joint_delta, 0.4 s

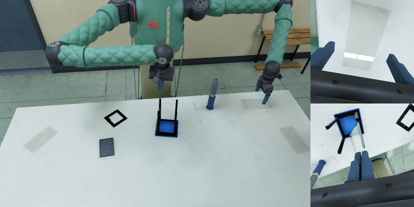R joints 91 35 -82 113 100 -100 90, 656 -45 320, -11 -3 -99, -18 -98 5, 2. L joints 52 93 -74 120 -100 71 -62, 517 596 70, 0 1 -100, 100 -2 0, 105. Torso joints 661. Base. Camera 1534 -141 1114, -69 5 -72, 8 100 -1

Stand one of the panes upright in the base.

R504502497514479504509498 L502501502501502503499500 T499 B500500500
